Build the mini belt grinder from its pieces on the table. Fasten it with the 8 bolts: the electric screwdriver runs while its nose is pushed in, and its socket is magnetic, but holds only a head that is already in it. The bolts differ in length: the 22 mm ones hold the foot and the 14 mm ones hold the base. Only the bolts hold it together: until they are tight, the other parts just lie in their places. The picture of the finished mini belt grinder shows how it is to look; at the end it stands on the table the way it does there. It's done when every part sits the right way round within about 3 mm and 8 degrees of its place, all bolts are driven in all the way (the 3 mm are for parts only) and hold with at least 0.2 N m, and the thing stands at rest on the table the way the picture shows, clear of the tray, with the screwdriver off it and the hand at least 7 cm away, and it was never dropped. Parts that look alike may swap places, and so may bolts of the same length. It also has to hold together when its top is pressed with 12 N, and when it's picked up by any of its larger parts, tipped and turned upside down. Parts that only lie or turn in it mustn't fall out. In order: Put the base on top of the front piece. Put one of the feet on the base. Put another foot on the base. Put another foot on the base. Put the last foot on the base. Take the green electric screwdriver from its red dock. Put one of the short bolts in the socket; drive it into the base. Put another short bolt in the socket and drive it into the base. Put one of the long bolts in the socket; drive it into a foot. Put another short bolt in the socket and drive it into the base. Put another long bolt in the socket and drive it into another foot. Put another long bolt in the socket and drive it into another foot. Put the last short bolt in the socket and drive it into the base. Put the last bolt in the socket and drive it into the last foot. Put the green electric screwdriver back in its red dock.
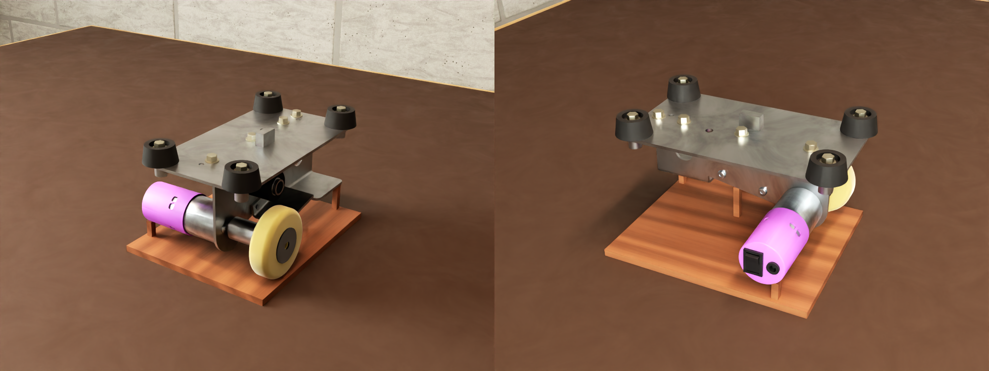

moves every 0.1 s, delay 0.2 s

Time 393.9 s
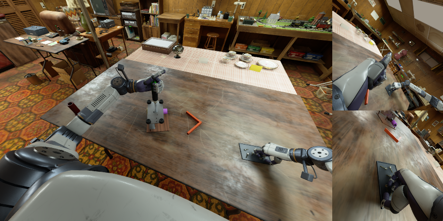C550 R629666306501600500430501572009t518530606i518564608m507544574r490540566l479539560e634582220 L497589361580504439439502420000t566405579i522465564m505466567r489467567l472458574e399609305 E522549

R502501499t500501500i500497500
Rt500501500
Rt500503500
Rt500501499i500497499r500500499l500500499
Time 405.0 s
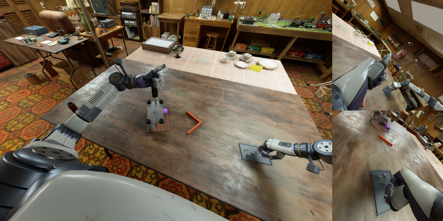C550 R626656307493600493436501576000t518542606i519551607m507544566r490542558l479540553e635578220 L498582360580503439439502421000t566405579i522465564m505467567r489467567l472458574e398607306 E522549

R497495497501495500500t500493501r500499503l500500502
R495499494501491500500m500500502r500500501l500500502
R493500490501487499500m500500502
R492500488502484499500l500500502
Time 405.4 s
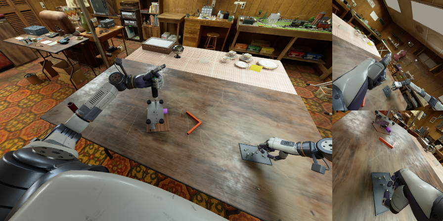C550 R625653306494600494432500573006t518532607i518562607m506543573r490540566l478539557e635577219 L498582360580502439439502421000t566405579i522465564m505467567r489467567l472458574e398607306 E522549

R490501486502482499500
R489501486502481499500
R489500486502480499500l501500501
R490500487502480500500
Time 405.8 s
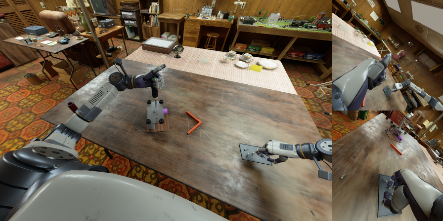C550 R622653301496600495417500556007t518531606i518562607m506543574r490540566l478539559e635577218 L498582360579503439439502421000t566405579i522465564m505467567r489467567l472458574e398607306 E522549

R490501486502480500500e501498502
R489501486502480499500
R490500486502481499500
R490500486502481499500
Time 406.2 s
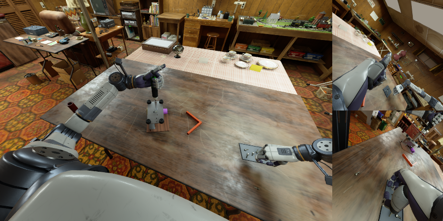C550 R617653296498600498405499530007t518531606i518562607m506543574r490540566l479539560e635577218 L498582360579502439439502421000t566405579i522465564m505467567r489467567l472458574e398607306 E522549

R490501486502481500500
R490503486501480500500
R490504487500480500500
R489505487500480500500
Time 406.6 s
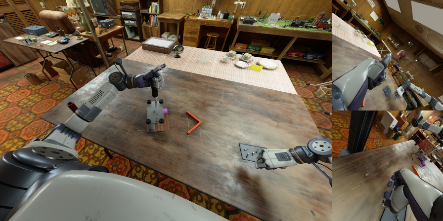C550 R613653290500600501400500503007t518531606i518562607m506543574r490540566l479539560e635576218 L498581360579503439439502421000t566405579i522465564m505467567r489467567l472458574e398607306 E522549

R490506487500481500500
R490506486499481500500
R490505486499480500500
R490505487500480500500
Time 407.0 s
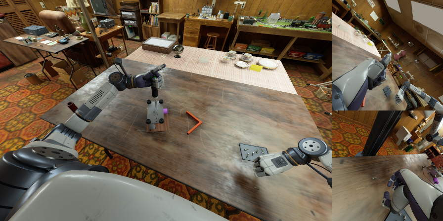C550 R609656285500600501403500475007t518531606i518562607m506543574r490540566l479539560e635578219 L498581360579503439439502421000t566405579i522465564m505467567r489467567l472458574e398607306 E522549

R490505487500481500500e499500506
R491505488500483500500
R492504489500484500500
R493504490500486500500
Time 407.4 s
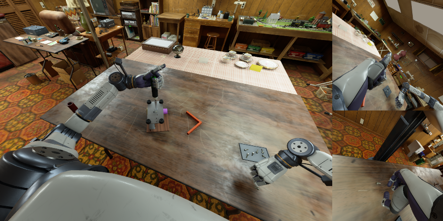C550 R605658279500600501414500449007t518531606i518562607m506543574r490540566l479539560e634580221 L498582360579503439439502421000t566405579i522465564m505467567r489467567l472458574e398607306 E522549

R493503491499488500500
R494503493499490500500
R496503495500492500500
R497502497500495500500
